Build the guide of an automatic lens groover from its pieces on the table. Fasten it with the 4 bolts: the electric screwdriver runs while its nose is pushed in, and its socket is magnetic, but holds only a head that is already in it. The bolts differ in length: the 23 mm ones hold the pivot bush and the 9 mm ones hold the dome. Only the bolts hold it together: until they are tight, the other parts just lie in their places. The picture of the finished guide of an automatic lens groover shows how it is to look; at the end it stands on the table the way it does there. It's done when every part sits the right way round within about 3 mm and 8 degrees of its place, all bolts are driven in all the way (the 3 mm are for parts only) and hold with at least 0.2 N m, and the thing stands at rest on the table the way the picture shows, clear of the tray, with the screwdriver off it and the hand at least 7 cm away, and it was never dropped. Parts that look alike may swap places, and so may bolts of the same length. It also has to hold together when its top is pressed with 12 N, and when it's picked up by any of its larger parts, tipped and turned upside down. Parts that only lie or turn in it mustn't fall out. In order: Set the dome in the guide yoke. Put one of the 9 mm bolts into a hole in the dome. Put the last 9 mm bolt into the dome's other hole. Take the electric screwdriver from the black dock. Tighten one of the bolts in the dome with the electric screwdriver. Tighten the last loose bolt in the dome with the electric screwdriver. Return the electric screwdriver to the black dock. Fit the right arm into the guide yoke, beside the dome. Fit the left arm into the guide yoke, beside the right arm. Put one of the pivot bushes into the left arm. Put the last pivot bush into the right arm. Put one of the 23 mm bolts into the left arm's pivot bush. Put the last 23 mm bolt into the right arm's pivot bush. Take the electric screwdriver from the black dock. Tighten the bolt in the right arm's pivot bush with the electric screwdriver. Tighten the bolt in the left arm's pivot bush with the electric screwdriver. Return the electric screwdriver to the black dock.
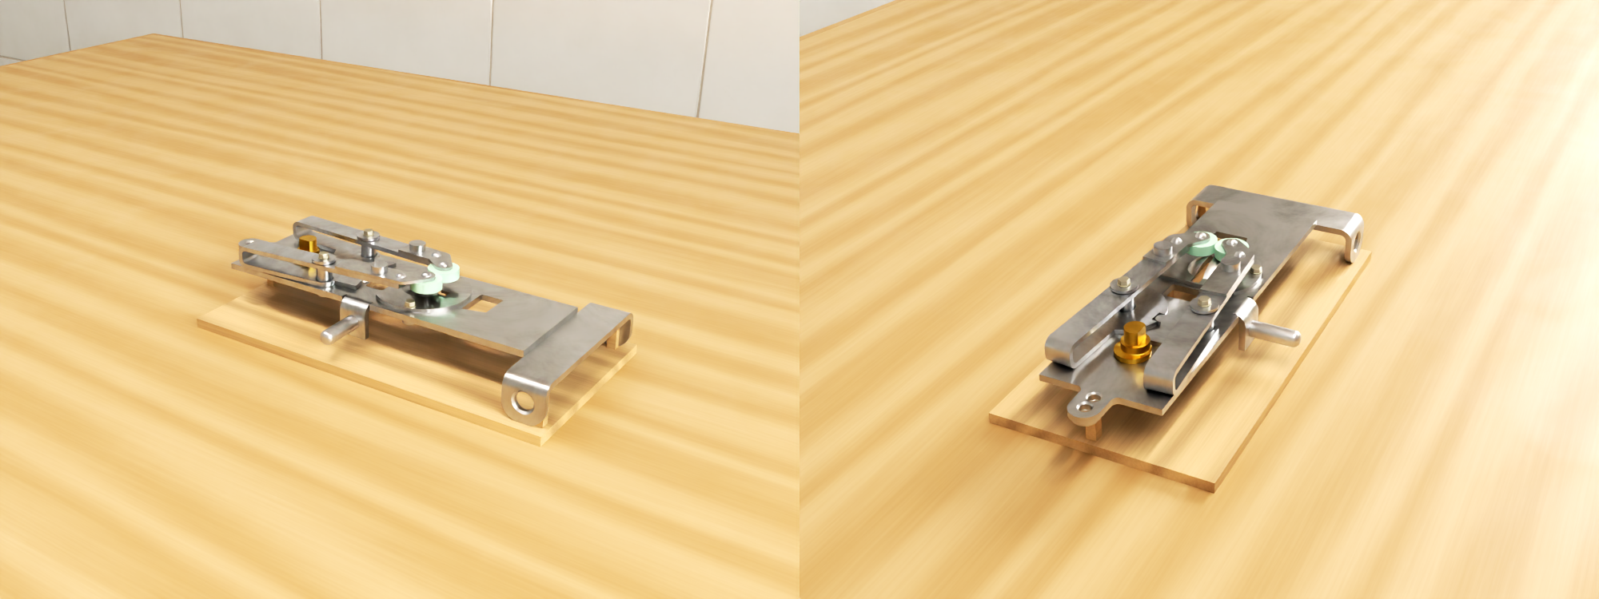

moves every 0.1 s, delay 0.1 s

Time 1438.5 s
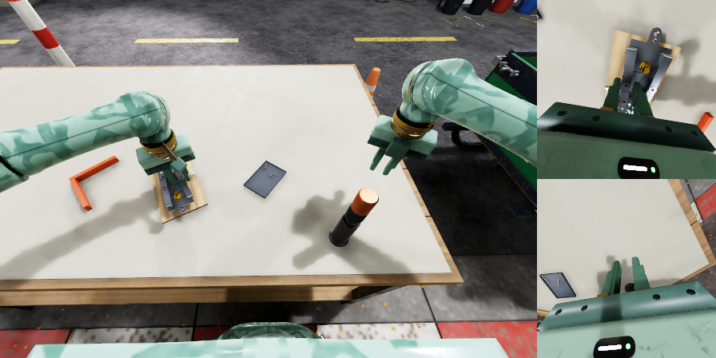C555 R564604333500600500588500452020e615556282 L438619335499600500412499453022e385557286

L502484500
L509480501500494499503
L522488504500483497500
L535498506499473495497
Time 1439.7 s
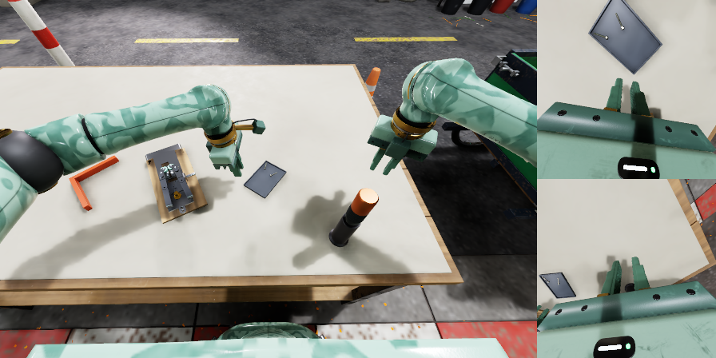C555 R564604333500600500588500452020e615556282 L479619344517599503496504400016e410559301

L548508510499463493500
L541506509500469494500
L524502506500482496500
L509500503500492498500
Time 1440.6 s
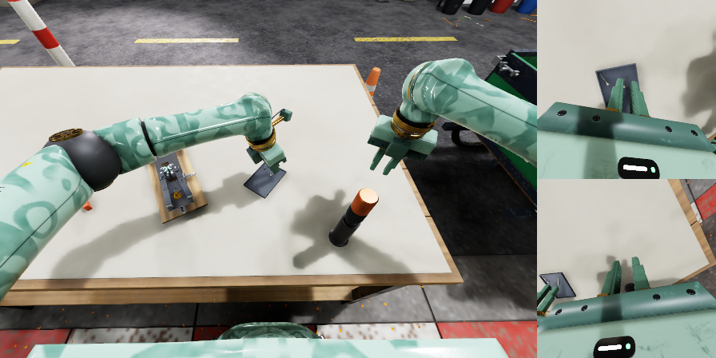C555 R564604333500600500588500452020e615556282 L501623349522597512552499415013e427562304

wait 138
L501503500497499505497
L502509502492497514500
L504512503491497517500
L503512502493498513500
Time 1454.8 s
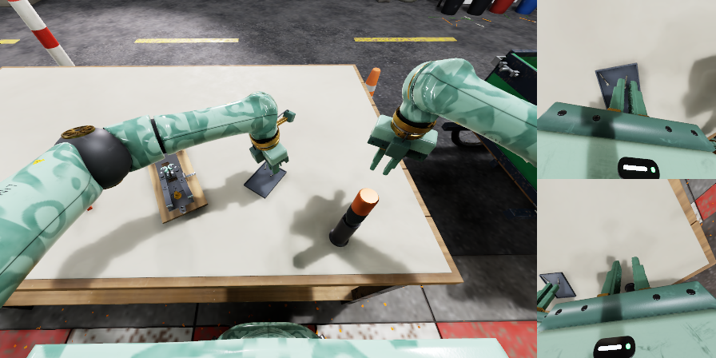C555 R564604333500600500588500452020e615556282 L501625350510599505554499416009e440560305

L500510500496498507500
L499505500
L500501500500500501500
hold
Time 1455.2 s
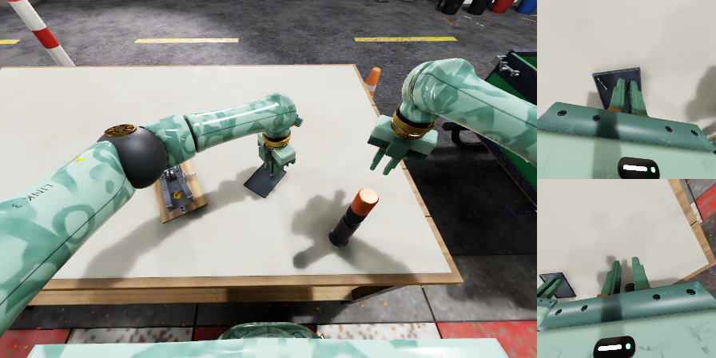C555 R564604333500600500588500452020e615556282 L502629350501600500556499417009e446560305

hold
hold
hold
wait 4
L500501499
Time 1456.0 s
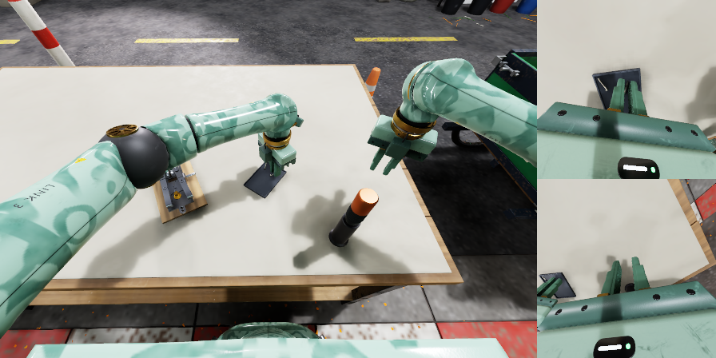C555 R564604333500600500588500452020e615556282 L502629350500600500556500417009e447560305

L500502499
L501502500
L501502500
L500502499
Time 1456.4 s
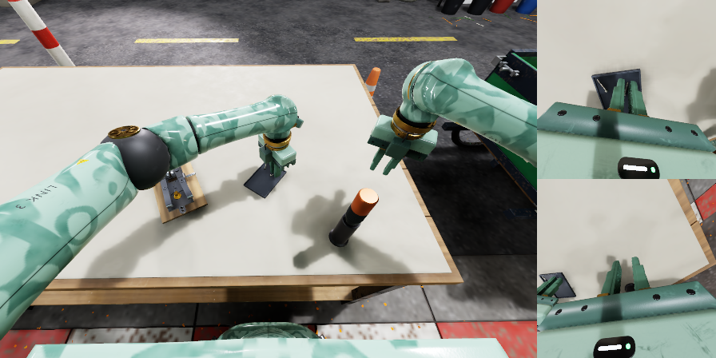C555 R564604333500600500588500452020e615556282 L502630350500600500556500417009e447561304

L500502499
L500499499
hold
hold
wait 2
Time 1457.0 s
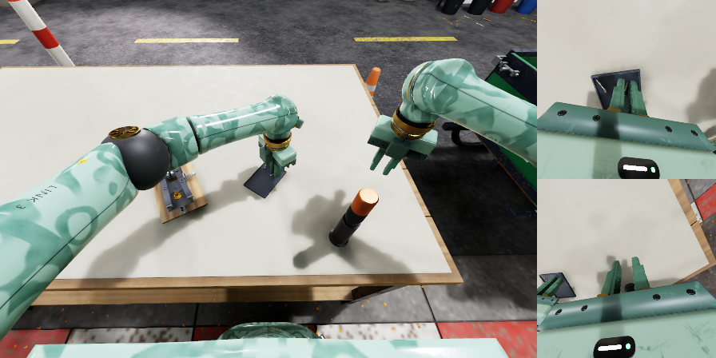C555 R564604333500600500588500452020e615556282 L502630350500600500556500417009e447561304

L500500500
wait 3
L500499500500500500491
hold
hold
L500500499
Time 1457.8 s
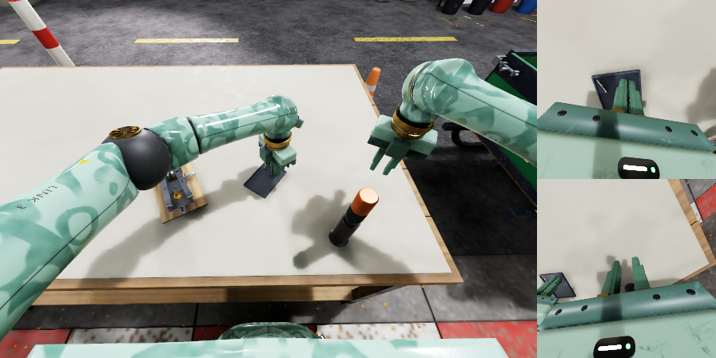C555 R564604333500600500588500452020e615556282 L502630350500600500556500417002e447561304

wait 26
L500498500
L500490500
L500480500
L499472500
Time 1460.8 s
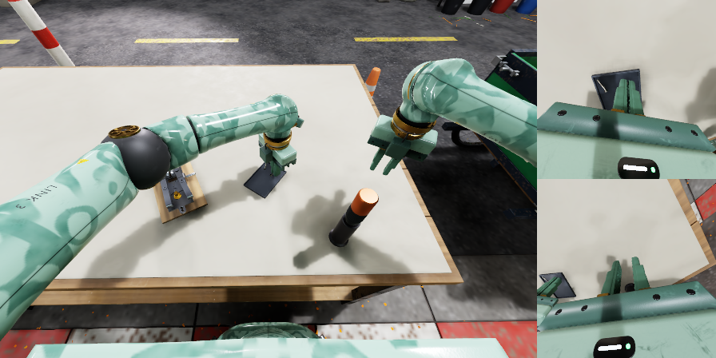C555 R564604333500600500588500452020e615556282 L502628350500600500556500417002e447560305

L498468500
L498465500
L499464501
L500474501
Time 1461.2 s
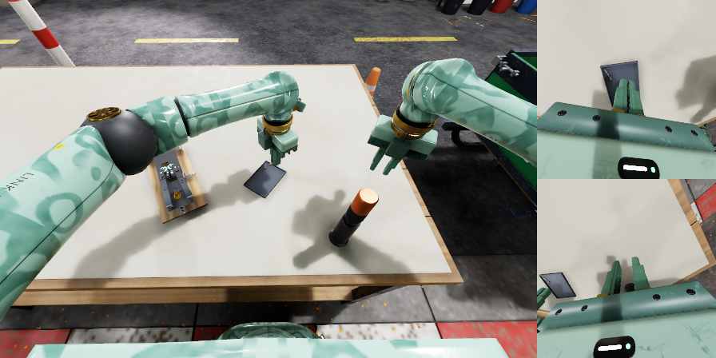C555 R564604333500600500588500452020e615556282 L502615350500600500556500417002e443553307

L501488499
L501497499
hold
L500499499
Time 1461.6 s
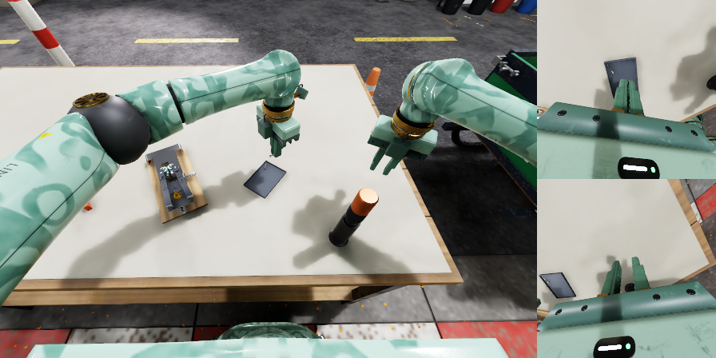C555 R564604333500600500588500452020e615556282 L502608351500600500556500417002e443550308

L500499499
hold
hold
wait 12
B500502500
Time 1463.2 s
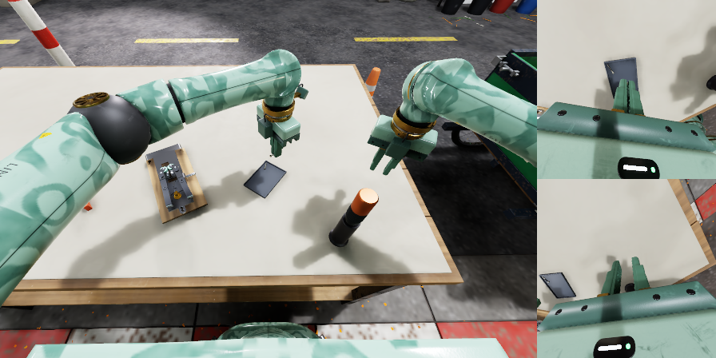C555 R564604333500600500588500452020e615556282 L502608351500600500556500417002e443549308

B500509500
B500518500
B499528500
B499537500
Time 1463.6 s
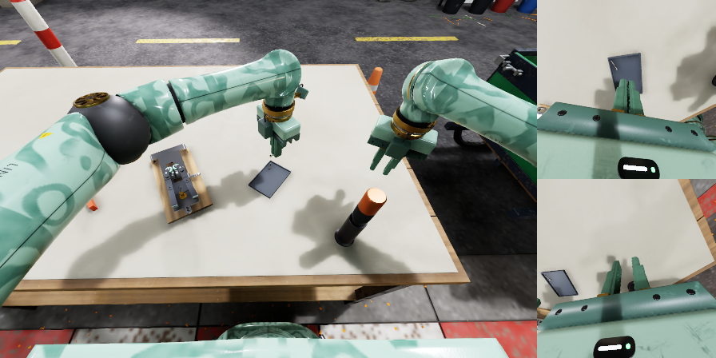C555 R564604333500600500588500452020e615556282 L502608351500600500556500417002e443549307

B499545500
B499552500
B499558500
B499563500
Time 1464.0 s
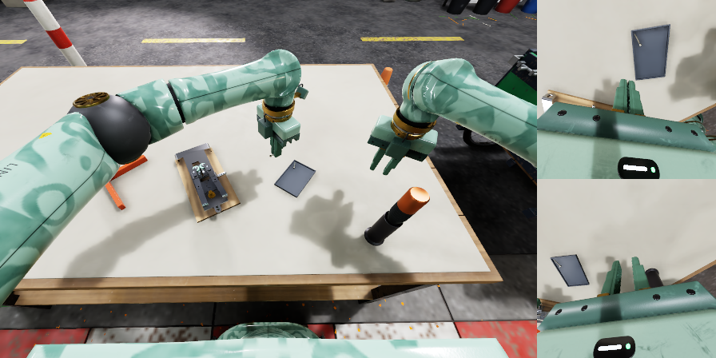C555 R564604333500600500588500452020e615556282 L502608351500600500556500417002e443549308

B499566501
B499568501
B499570500
B499569500
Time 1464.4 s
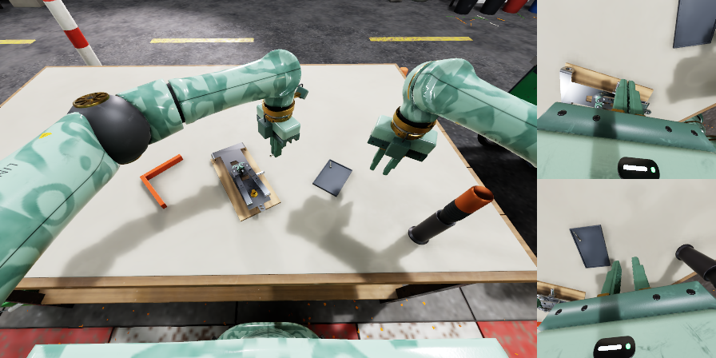C555 R564604333500600500588500452020e615556282 L502608351500600500556500417002e443549307

B499566501
B499562500
B499556500
B499549500
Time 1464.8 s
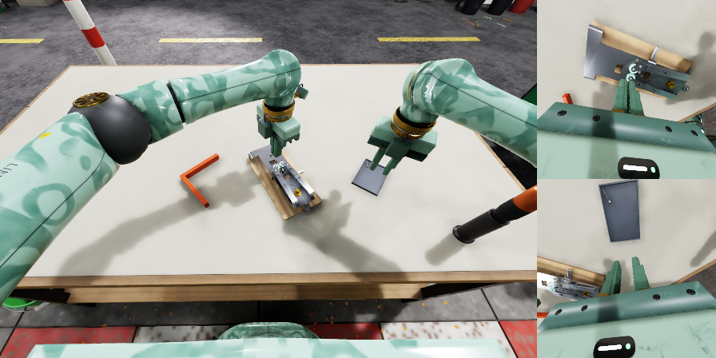C555 R564604333500600500588500452020e615556282 L502608351500600500556500417002e444549308

B499542500
B499534500
B500526500
B500516501
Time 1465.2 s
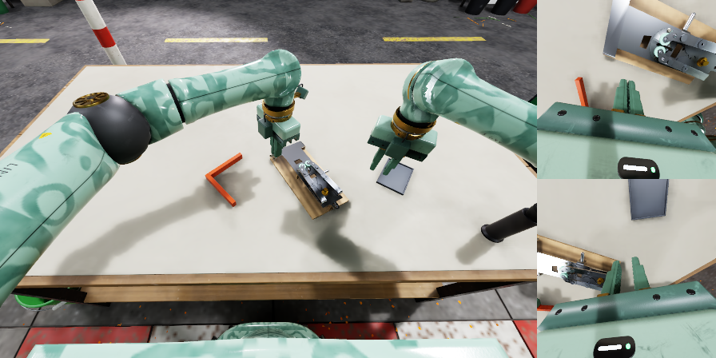C555 R565604333500600500588500452020e616556282 L502608351501600500556500417002e444550308

hold
hold
hold
hold
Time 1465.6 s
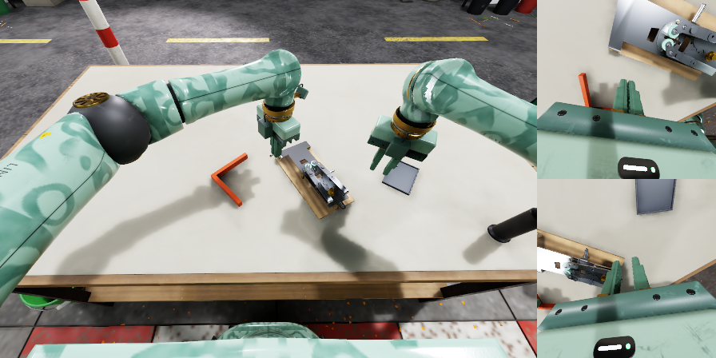C555 R564604333500600500588500452020e615556282 L502608351500600500556500417002e443550308

hold
hold
hold
hold
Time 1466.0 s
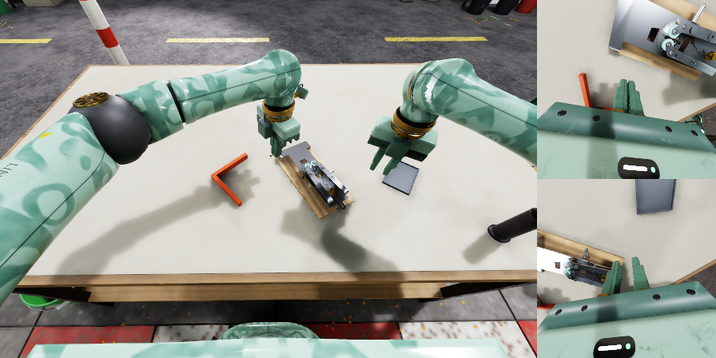C555 R564604333500600500588500452020e615556282 L502608351500600500556500417002e443549308

hold
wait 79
R497499499501498500503 L500500499499498500500
R483497498507485498500 L500501495492488498500
R468494497514472496495 L501503490485477496500
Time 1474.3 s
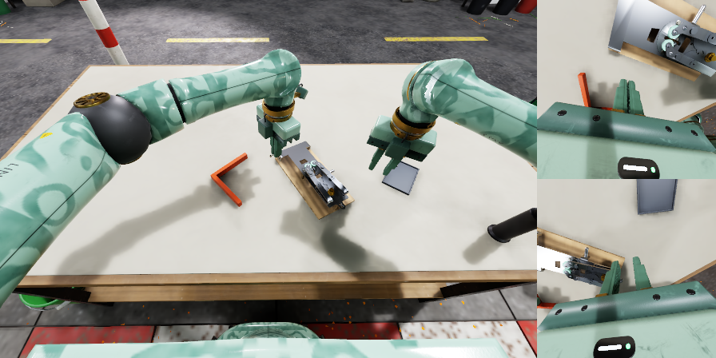C555 R563604333500600502590500456023e615556282 L502608350501600498559498419002e443549308

R459493496518466495500 L501504488482472495500
R456494496518465495500 L502503488482471495500
R455495495518465495500 L503502488482470495500
R454495494518465495497 L503502489482470494500
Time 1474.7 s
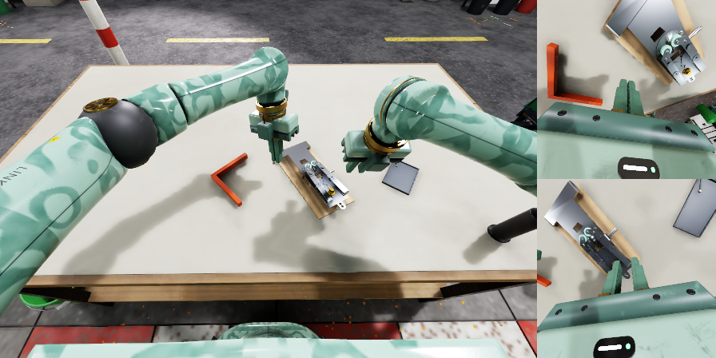C555 R543601331499595531599497511018e609562286 L503610345516595472587473459002e445552307

R453495493518464495500e482522505 L503502489482470494500
R452494492518465495500 L504502490481471495500
R453493491517465496500 L504502492482471495500
R455494491517466496500 L504502492482471494500
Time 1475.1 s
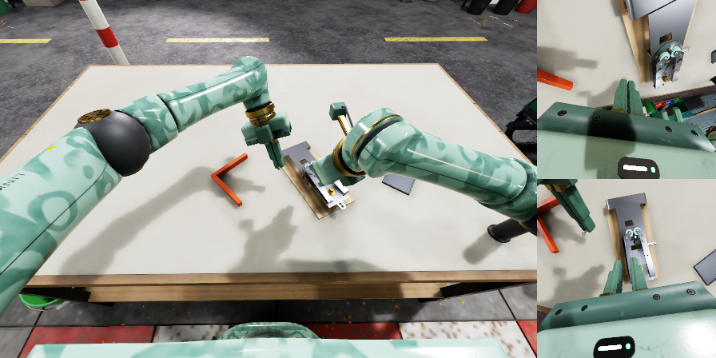C555 R525599329486586549584483552015e603569288 L504611341535585460593462503002e441555307

R463500496513474497500 L504501492482471494500
R474506502509484498503 L503502493481471494500
R485512506504493499500 L504502494481471494500
R491515508501498500496 L504502495483473495500e470513491
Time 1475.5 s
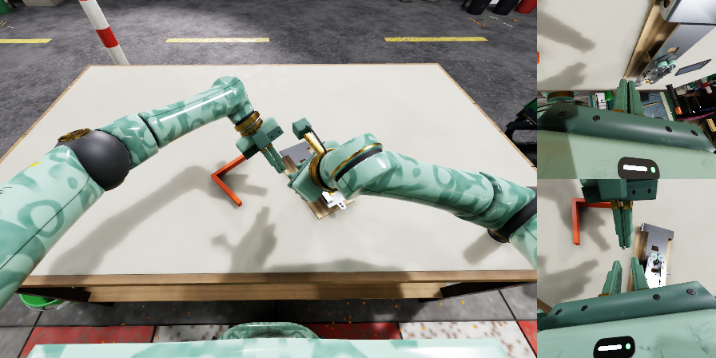C555 R511600328473578556561469573018e597575288 L506612339560569460577463551002e431562304

R495511507 L502501496489481497500
R498505504 L500500498495490498500
R500501502 L500499499498497499500
hold
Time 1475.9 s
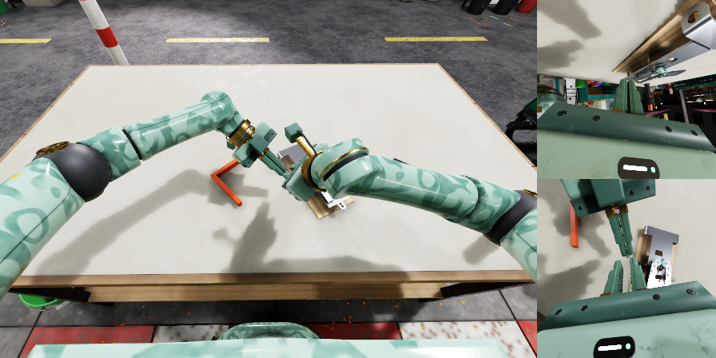C555 R509604331472578556561469573014e594577288 L507612337572561466561469573002e421566302

hold
hold
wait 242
R499501501
R497505505
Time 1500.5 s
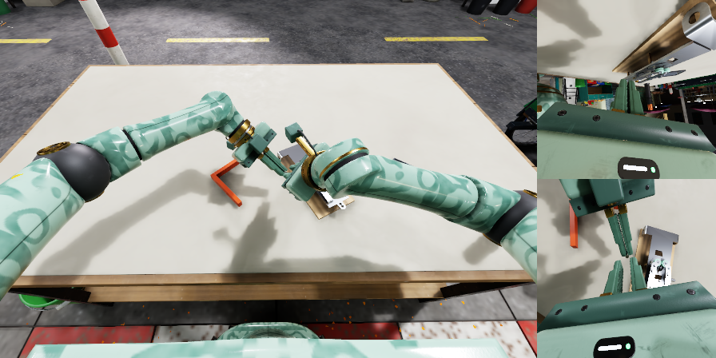C555 R509604331472578556561469573014e594577288 L507612337571561466561469573002e421566302

R496509507501499501500
R497509508
R498507506
R498505504
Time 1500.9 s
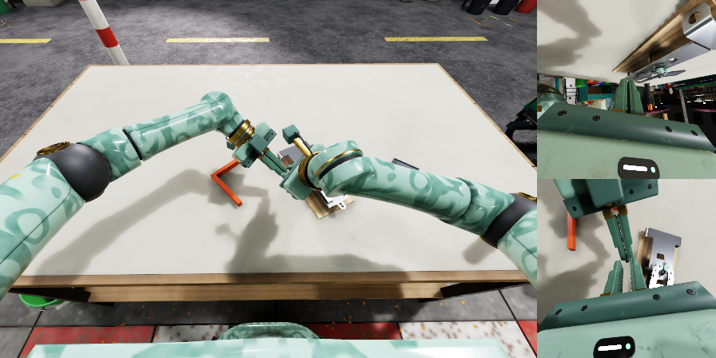C555 R508607334471577556561469573014e594579288 L507612337571561466561469573002e421566302

R498504502
hold
hold
R500499500
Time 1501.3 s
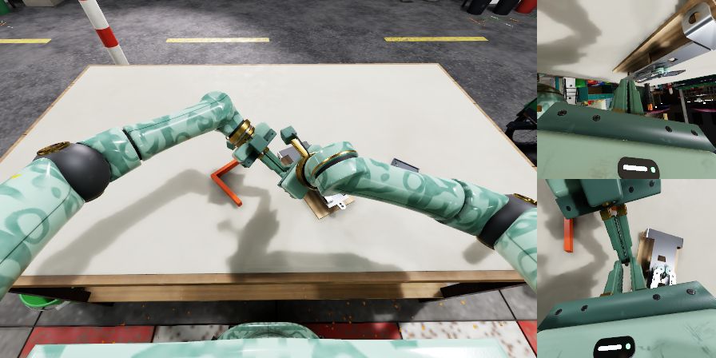C555 R507609335471577556561469573014e593579288 L507612337571561466561469573002e421566302

hold
hold
hold
hold
R500499499500500500486
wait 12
L500500499500500500514
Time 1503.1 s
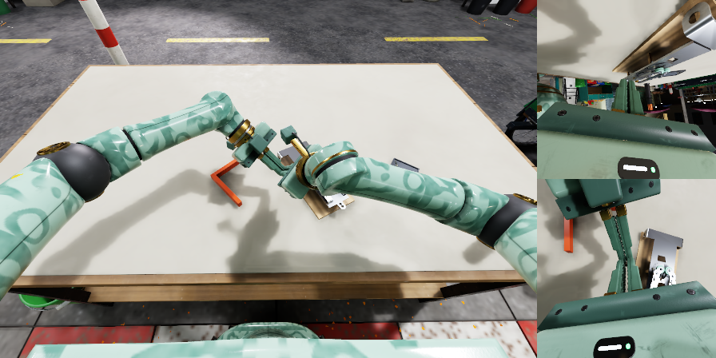C555 R507609335471577556561469573006e593579288 L507612337571561466561469573002e421566302

L500500499500500500512
hold
hold
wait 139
R501498499 L498498501
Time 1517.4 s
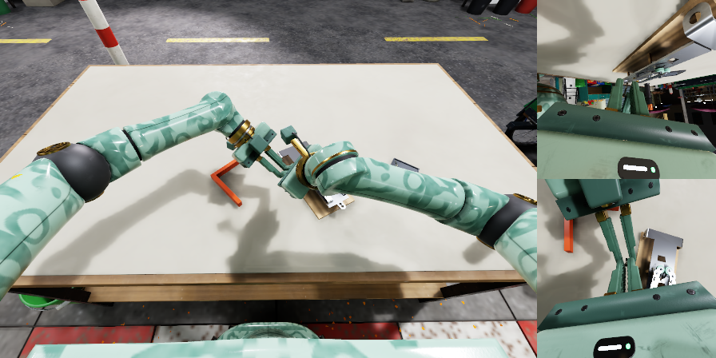C555 R507609335471577556561469573006e593579288 L507612337571561466561470573014e421566302

R505493496 L490491503
R510489493498500499500 L480485505501501501500
R515491494490499495500 L469485503506505505500
R519495496482499491500 L460489500511510510500
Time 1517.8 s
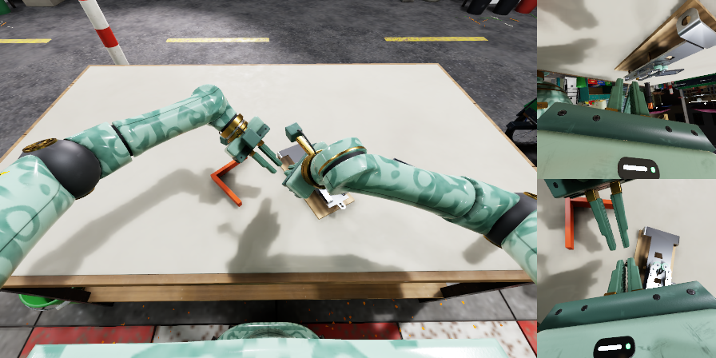C555 R510606333472579554560471574006e595578287 L501608339570563466562469572014e418564302

R524497498478499488500 L453495495514515514500
R527498499477499487500 L449498491517518517500
R528497500476499487500 L446498490519519518500
R526497501477499488500 L444497490519519519500
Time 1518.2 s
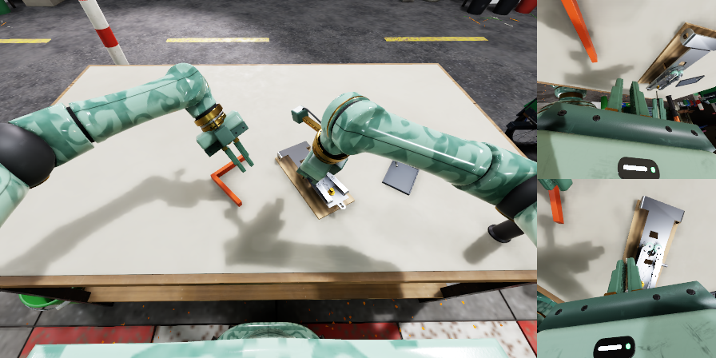C555 R522605333488597522554488583006e595564295 L478606336544585472585472545014e403553300

R521499501480499489500 L444495492518519519500
R516502500485499492500 L446493494518519519500
R509508499492499496500 L447493493518519519500
R504513499 L451493493517518517500
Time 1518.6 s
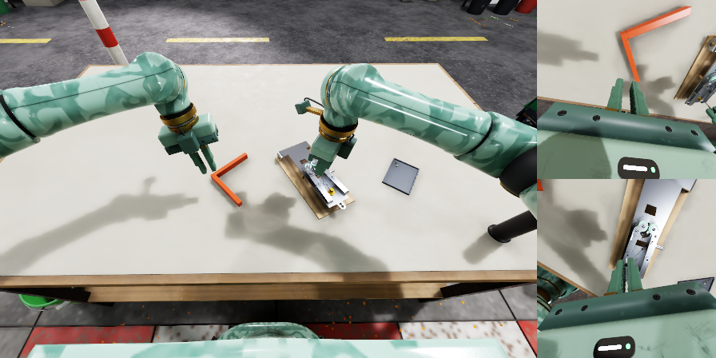C555 R529606333499600500552501585006e593558298 L454604333513599490598489514014e391545293

R501511499 L468495494511512512500
L485498496505506506500
R501501501 L495500499502502503500
hold
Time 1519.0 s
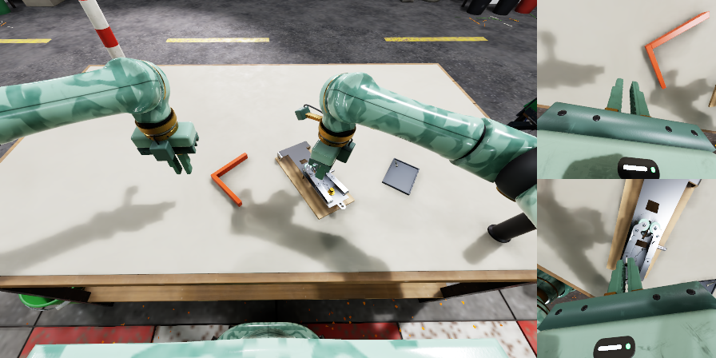C555 R530609333499600500552500585006e593560298 L445603331501600500600499502014e386543290

hold
hold
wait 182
R500501499
R500503498
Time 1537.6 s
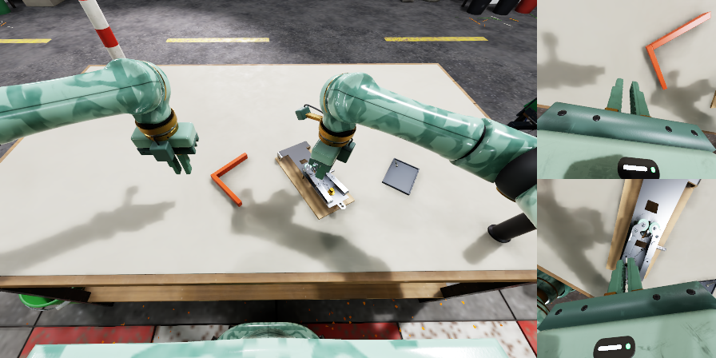C555 R530610333499600500552500585006e593560298 L445603331501600500600499502014e386543290

R500504498
R500504499
R500504499
hold
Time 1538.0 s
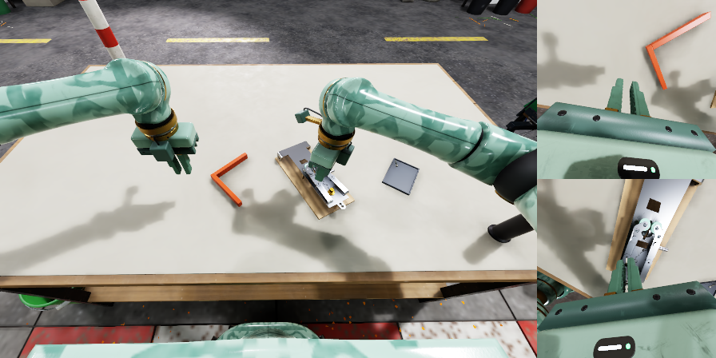C555 R530612333499600500552500585006e593562297 L445603331501600500600499502014e386543290

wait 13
R501500500
hold
R500501499
hold
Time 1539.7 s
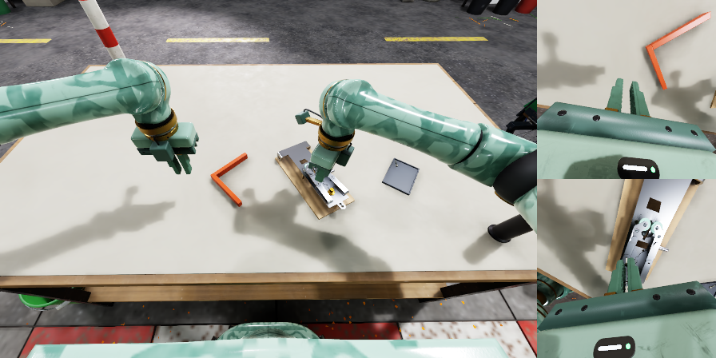C555 R530612333499600500552500585006e593562297 L445603331501600500600499502014e386543290

hold
R500500499
R501501499
R501501500
hold
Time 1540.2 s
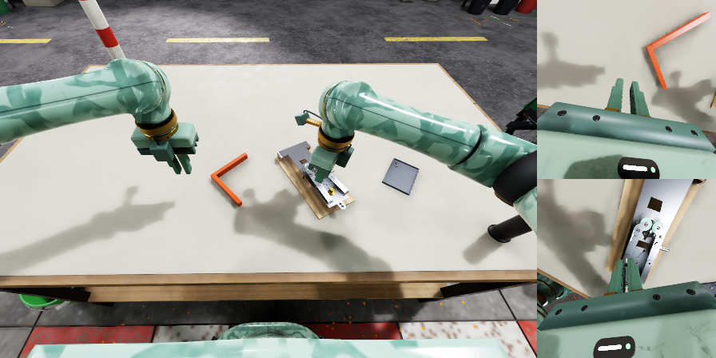C555 R530613332499600500552500585006e593562297 L445603331501600500600499502014e386543290

R500500500
R500501500
R499501500
hold
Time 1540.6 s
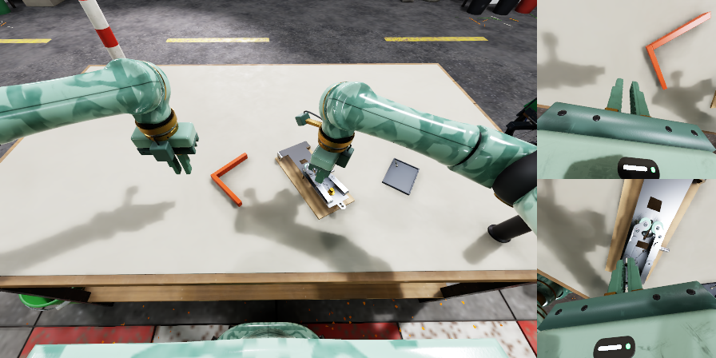C555 R530613333499600500552500585006e593563297 L445603331501600500600499502014e386543290

R499500499
R500500498
hold
R501501499
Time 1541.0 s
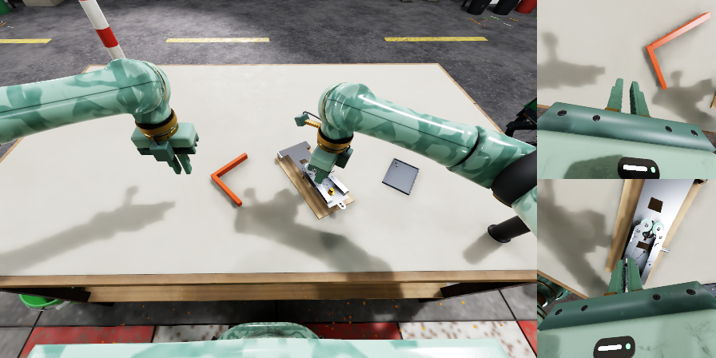C555 R530613332499600500552500585006e593563297 L445603331501600500600499502014e386543290

R501501500
hold
R500500500
hold
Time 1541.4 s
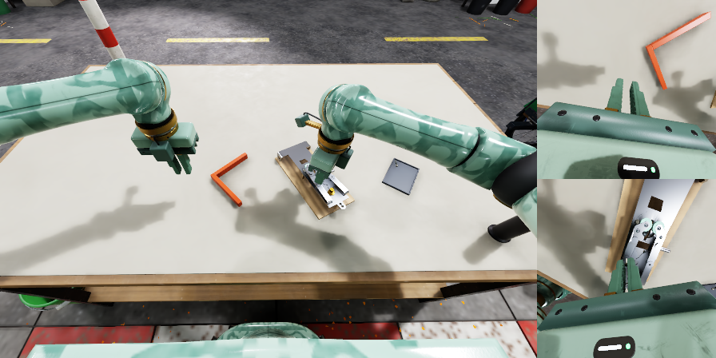C555 R530614332499600500552500585006e593563297 L445603331501600500600499502014e386543290

hold
hold
hold
Re505472507
hold
